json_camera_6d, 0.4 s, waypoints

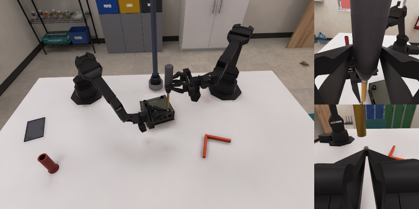R 45 37 878, 96 -13 23, 25 69 -68, 2. L 46 -88 762, -99 13 5, -6 -70 71, 35. Camera 810, -2 -70 -71
{"right": {"position": [0.045, 0.037, 0.878], "rotation": [0.074, -0.714, -0.696, 0.253, 0.689, -0.679], "gripper": 0.002}, "left": {"position": [0.046, -0.088, 0.762], "rotation": [-0.129, -0.701, -0.701, -0.055, -0.701, 0.711], "gripper": 0.035}}

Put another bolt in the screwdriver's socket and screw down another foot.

{"right": {"position": [0.045, 0.035, 0.877], "rotation": [0.073, -0.714, -0.696, 0.254, 0.688, -0.680], "gripper": 0.000}, "left": {"position": [0.046, -0.088, 0.763], "rotation": [-0.131, -0.700, -0.702, -0.056, -0.702, 0.710], "gripper": 0.025}}
